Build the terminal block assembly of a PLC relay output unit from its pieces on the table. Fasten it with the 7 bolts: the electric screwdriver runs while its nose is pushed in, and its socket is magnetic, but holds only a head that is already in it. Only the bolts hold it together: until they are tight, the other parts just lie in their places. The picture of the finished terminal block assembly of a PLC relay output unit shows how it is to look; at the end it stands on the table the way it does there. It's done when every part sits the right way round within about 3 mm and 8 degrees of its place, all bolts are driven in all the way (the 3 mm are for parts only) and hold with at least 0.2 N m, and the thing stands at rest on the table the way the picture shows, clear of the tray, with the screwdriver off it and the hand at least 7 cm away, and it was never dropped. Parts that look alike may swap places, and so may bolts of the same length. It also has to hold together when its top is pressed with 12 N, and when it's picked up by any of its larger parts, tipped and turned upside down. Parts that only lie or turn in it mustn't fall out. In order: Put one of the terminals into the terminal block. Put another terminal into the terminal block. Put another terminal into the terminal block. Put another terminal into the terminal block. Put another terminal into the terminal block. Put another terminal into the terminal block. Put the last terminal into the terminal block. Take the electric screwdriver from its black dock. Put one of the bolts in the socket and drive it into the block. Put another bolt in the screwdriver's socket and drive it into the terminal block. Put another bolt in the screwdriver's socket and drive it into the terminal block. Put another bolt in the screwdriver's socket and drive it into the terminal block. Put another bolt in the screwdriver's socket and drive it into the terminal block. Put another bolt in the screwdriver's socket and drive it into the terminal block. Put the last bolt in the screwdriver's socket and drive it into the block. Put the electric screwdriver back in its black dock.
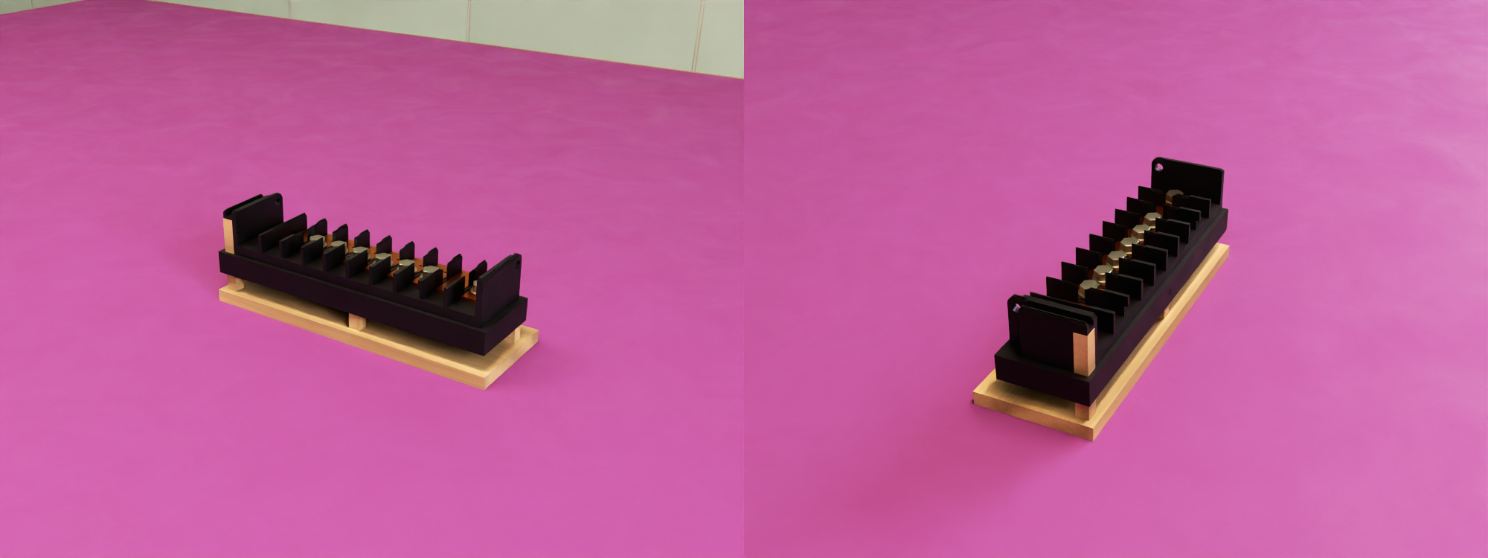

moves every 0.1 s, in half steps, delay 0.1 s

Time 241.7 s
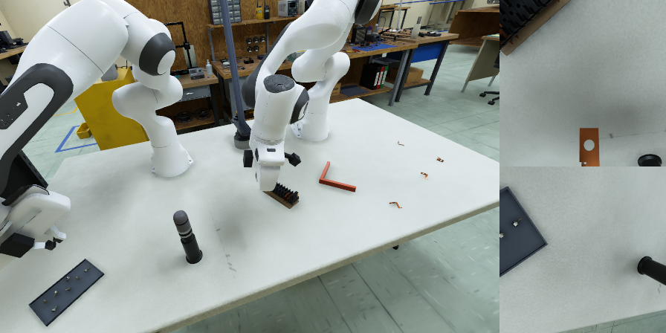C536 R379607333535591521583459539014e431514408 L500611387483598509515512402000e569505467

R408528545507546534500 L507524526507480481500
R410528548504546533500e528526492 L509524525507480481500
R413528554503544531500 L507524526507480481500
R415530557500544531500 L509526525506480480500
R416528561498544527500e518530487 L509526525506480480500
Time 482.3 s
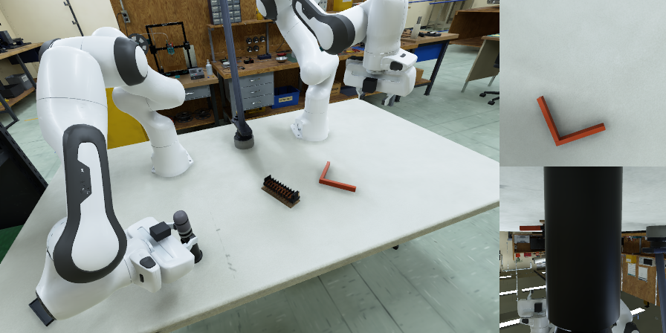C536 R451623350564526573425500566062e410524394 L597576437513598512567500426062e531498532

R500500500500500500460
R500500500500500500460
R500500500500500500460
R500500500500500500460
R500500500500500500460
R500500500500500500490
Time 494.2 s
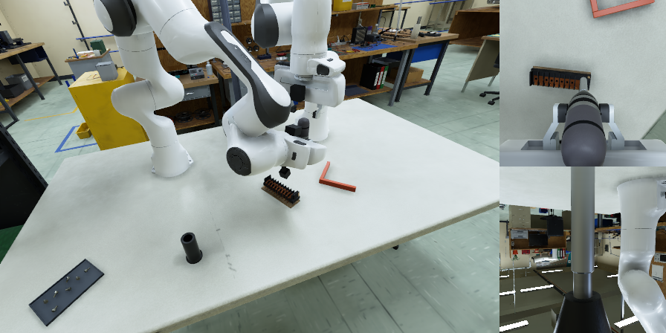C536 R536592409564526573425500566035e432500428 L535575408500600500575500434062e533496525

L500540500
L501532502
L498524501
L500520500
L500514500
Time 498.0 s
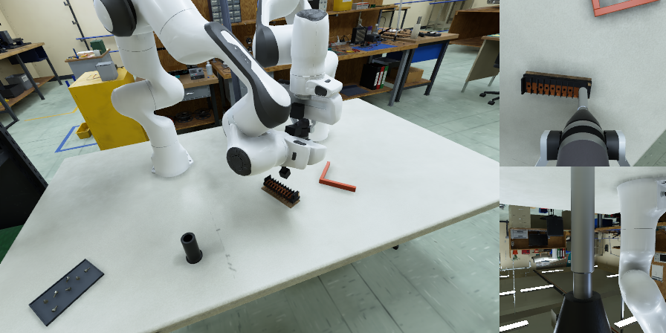C536 R536592409564526573425500566040e433500428 L535583408500600500575500434035e534495522

hold
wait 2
R499500498
R491496489
R480494479
R476490473
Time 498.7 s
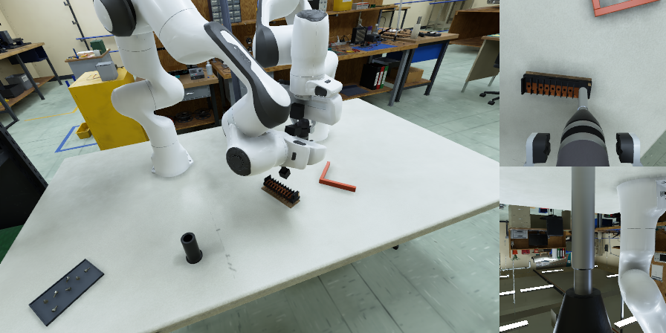C536 R534591407564526572425500566056e432500428 L535583408500600500575500434035e534495522

R477490474
R481492477
R480492479
R474488469 L496496498500496500500
R459486457499502503460 L493494493500492500500
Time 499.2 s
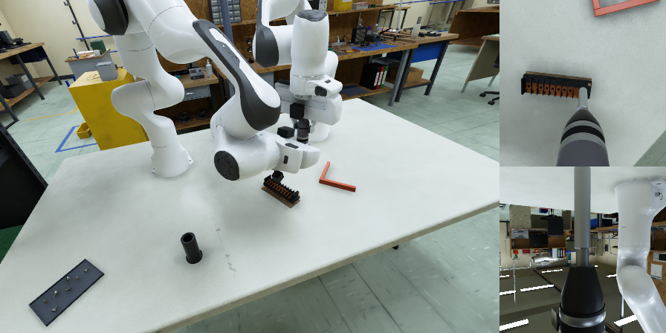C536 R528589400564526572425500566056e429499427 L535583407500600500576500434035e534495522

R437494452500506512460 L492494491500490500500
R420502451501512521460 L491494489500490500500
R410512452499516529460 L490492487500488500500e489506493
R407520459499518533473 L489490486500486500500
R406524462499520536500 L486488485500484500500
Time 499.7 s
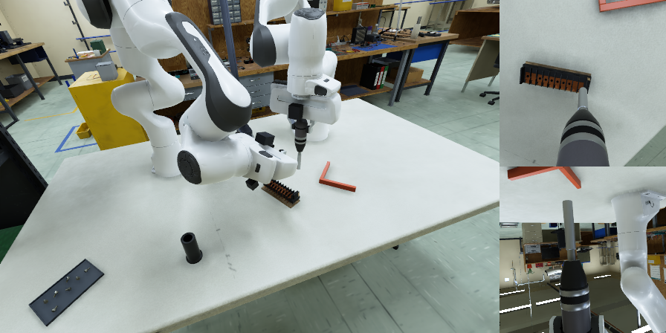C536 R510589388565537566433488573016e421494431 L533582405500600501582500442035e532496519

R403524461499522536500 L487488482498484501500
R403522461499522536500 L485490483498484501500
R403522461500522535500 L485490483500482500500
R403522461500522535500 L482488483500480500500
R404522463499524533500 L484488482500482500500
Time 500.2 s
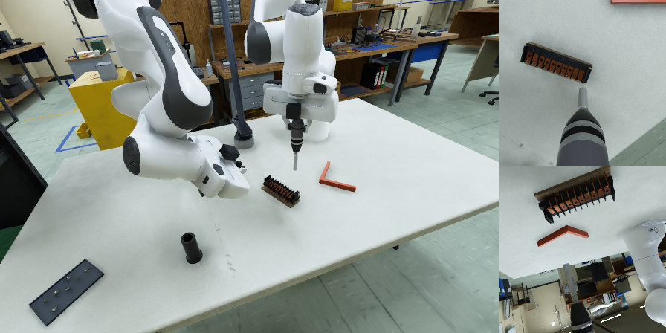C536 R484595378563557553457470585009e414490437 L529579400500600500590500456035e530498516

R403522461499524533500 L485488483500482500500
R402520459499524533500 L486488481500482500500
R402522459498526532500 L484488482498482501500
R402520459498526532500 L485490483500482500500
R401520462498526532500 L485488483500482500500
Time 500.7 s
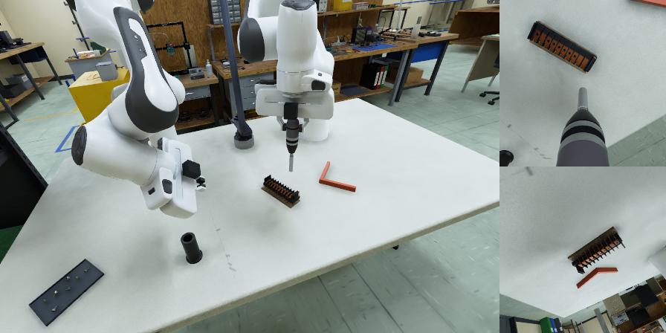C536 R458601367555574538488462592009e408489440 L524577396500600500596500473035e527500513

R403520461497528530500 L486488481500482500500
R402522459496528528500 L486488481498482501500e483514487
R402524459499528529500 L484490482498482501500
R403522461498528527500 L485490483500482500500
R403520461498528527500 L487488482500482500500
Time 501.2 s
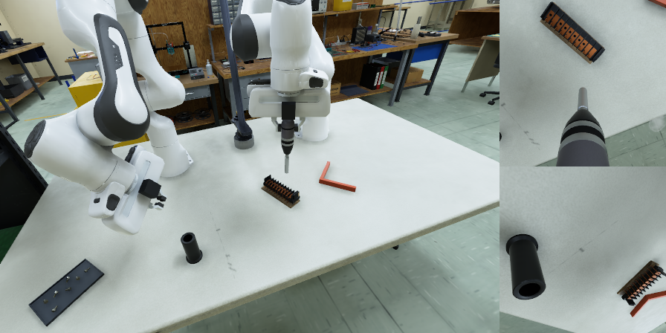C536 R431606357542587525522463590009e405489439 L520574391500600500599500490035e523503509

R400522460495528526500 L484488482500482500500
R400524460495528526500 L484490482500482500500
R403522461497528525500 L485490483500482500500
R403520461496528524500 L485490483500484500500
R402520459493528523500 L488490484500484500500
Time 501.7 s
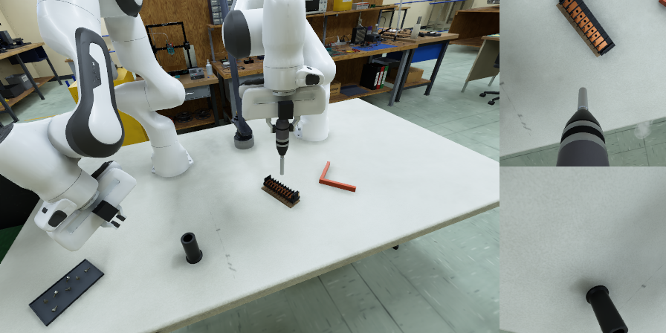C536 R405612347526596514552474581009e402491433 L516572386500600500600500507035e521506505

R402522459493528523500 L489492486500486500500
R404522458495528522500 L491492489500488500500
R404522458494528520500 L492494491500490500500
R406520462492528521500e503522458 L492494491498492501500
R414518466493524519500 L493494493500492500500
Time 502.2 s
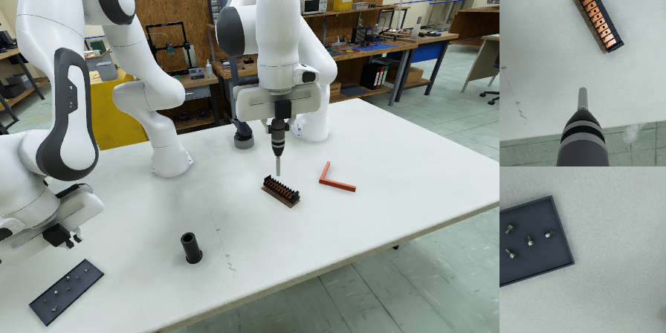C536 R379617336510599504575490565009e401496423 L514570383500600500598500519035e520508502

R434514473495518515500 L494494494500494500500
R452510480497512511500 L495496496500496500500
R479506489497506507500 L499498498
R493502497
hold
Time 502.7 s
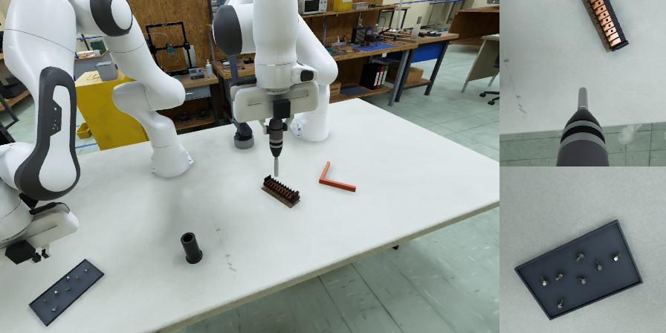C536 R366620331500600500583500555009e401499418 L513570382500600500597500523035e519508501

hold
hold
hold
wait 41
Le527478495
Le551460492
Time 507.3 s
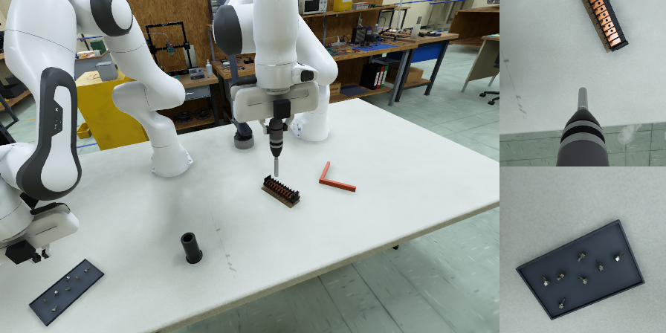C536 R366620331500600500583500555009e401499419 L512570382500600500597500523035e521507501

Le562456490
L498498501e561462488
Le560468487
Le553474486
hold
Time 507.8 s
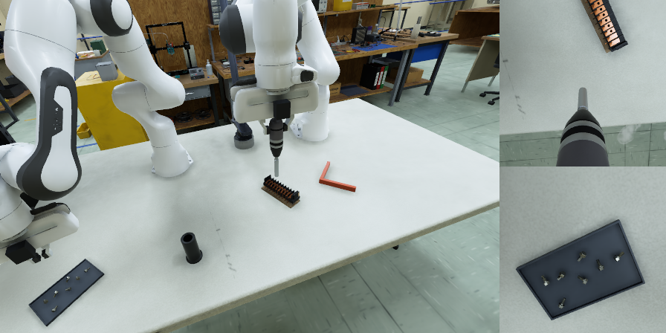C536 R366620331500600500583500555009e401499419 L513570382500600500597500523035e536497498

hold
hold
hold
L500498500
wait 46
R500502500
R497516499500510500500
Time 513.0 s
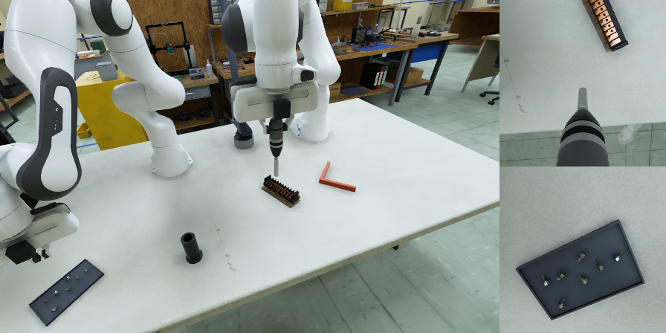C536 R366620331500600500583500555009e401499418 L513569382500600500597500523035e537497498

R497536499500520500500
R497558499499530498500
R496572498497538499500
R494576499498540501500
R496572498498538501500
